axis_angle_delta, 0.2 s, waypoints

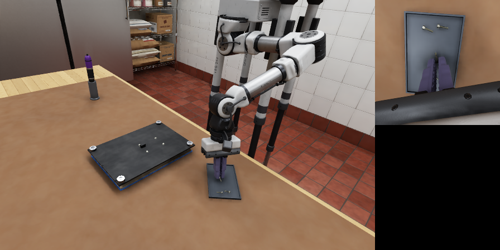R 648 335 23, 11 21 -97, 89 -45 1, 6. Base. Camera 1101 642 529, -59 -61 -52, -74 67 6

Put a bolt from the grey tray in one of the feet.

position: -0.1 0.1 1.0; rotation: 0.81 -0.59 -0.04 0.2; gripper: 0.5
base: 0.0 0.0 0.0
